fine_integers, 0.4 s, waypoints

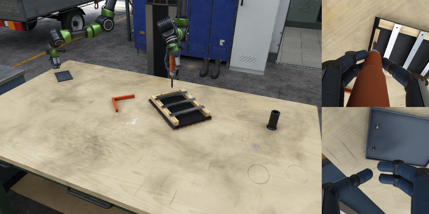R 528 -528 52, 11 -8 -99, 42 91 -3, 7, tips 0 -13 130, 12 12 131, -12 12 131. L 514 315 176, 1 -1 -100, 54 84 0, 19, tips 0 16 144, 12 -21 146, -12 -18 146. Base. Camera 1759 776 764, -78 -33 -53, -39 92 0
52770,-52830,5157,6420,29503,-810,743,0,-1267,12981,1151,1155,13069,-1151,1215,13092,51393,31465,17625,8792,29969,-148,1883,0,1604,14400,1152,-2134,14614,-1151,-1843,14587,0,0,0

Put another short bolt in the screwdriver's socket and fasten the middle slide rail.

52754,-52922,5214,6421,29505,-811,725,0,-1273,12975,1151,1246,13057,-1151,1161,13083,51393,31465,17025,8792,29965,-148,468,0,-380,13523,1152,-135,13818,-1152,-279,14013,-9,-9,-2
